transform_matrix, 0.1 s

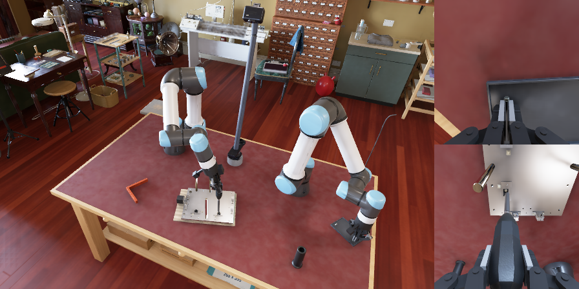R 456 90 230, -11 32 -94, -94 -34 -1, 32. L 294 764 28, 0 0 -100, -61 -79 0, 2. Camera 1371 488 1252, -72 -33 -61, -42 91 2
right matrix: 0.319 -0.941 -0.110 0.456 -0.884 -0.337 0.323 0.090 -0.341 -0.006 -0.940 0.230; gripper: 0.032
left matrix: 0.793 -0.610 0.003 0.294 -0.610 -0.793 0.002 0.764 0.002 -0.004 -1.000 0.028; gripper: 0.002

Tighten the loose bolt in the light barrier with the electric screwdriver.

right matrix: 0.319 -0.941 -0.111 0.450 -0.884 -0.337 0.323 0.094 -0.342 -0.005 -0.940 0.233; gripper: 0.022
left matrix: 0.793 -0.609 0.003 0.294 -0.609 -0.793 0.002 0.764 0.001 -0.003 -1.000 0.027; gripper: 0.000
